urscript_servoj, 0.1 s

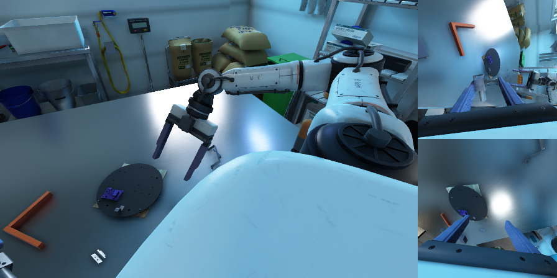R joints 92 96 -102 112 -65 60 -85, 385 -360 887, 23 50 -83, -97 6 -23, 104. L joints 90 40 -104 91 -40 42 23, 499 5 932, 0 -81 -59, 0 -59 81, 63. Torso joints 335. Base. Head -62 41. Camera 110 -74 1313, 36 -67 -65, -88 -47 0
servoj([1.5981, 1.6794, -1.7843, 1.9478, -1.1376, 1.0540, -1.4798]) # right
rq_move(47) # right
servoj([1.5754, 0.6990, -1.8108, 1.5860, -0.6981, 0.7341, 0.3981]) # left
rq_move(129) # left
set_torso([0.335])
set_base([0.000, 0.000, 0.0000])
set_head([-1.0770, 0.7076])

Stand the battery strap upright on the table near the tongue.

servoj([1.6265, 1.7533, -1.7916, 1.9070, -1.1725, 1.1026, -1.3334]) # right
servoj([1.5992, 0.7026, -1.8185, 1.5944, -0.6850, 0.7396, 0.4065]) # left
rq_move(149) # left
set_torso([0.327])
set_base([0.000, 0.000, -0.0005])
